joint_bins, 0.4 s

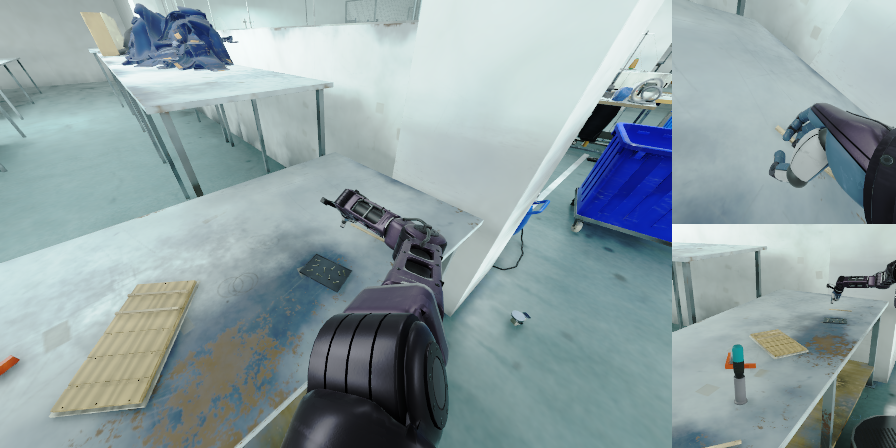R joints -31 65 35 69 36 -61 81, 266 -723 66, 23 -4 -97, -17 -99 0, 8, tips 15 25 91, 15 54 91, 6 37 62, -8 34 55, -18 33 50. Torso joints 634. Base. Head -70 39. Camera 78 -85 606, 26 -73 -63, -94 -33 0

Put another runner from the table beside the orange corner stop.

120 124 141 101 126 132 133 27 128 128 128 128 128 128 128 128 128 128 128 128 128 128 128 128 128 128 128 128 128
